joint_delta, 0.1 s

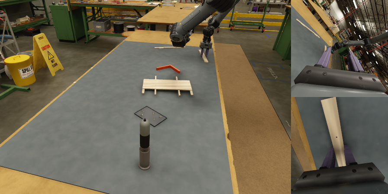R joints -12 29 -26 58 -23 -31 119, 193 -367 14, 0 0 -100, 95 30 1, 30. L joints 11 37 -55 74 -44 49 -138, 299 59 307, 0 -100 0, -71 0 71, 52. Torso joints 746. Base. Camera 78 1351 626, 31 -78 -54, -93 -37 1

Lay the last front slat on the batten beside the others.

R497502502507498497502497 B500500500
